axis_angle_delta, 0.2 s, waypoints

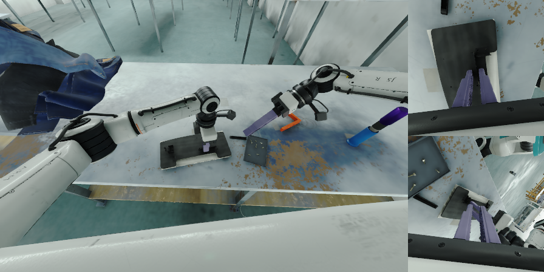R 429 -201 156, -13 72 -69, -46 57 68, 16. L 457 -47 32, 0 1 -100, -99 -10 0, 15. Base. Head -6 54. Camera 143 -8 549, 59 -6 -81, -10 -99 0

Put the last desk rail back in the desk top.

left position: 0.1 0.1 1.5
base: 0.0 0.0 0.0
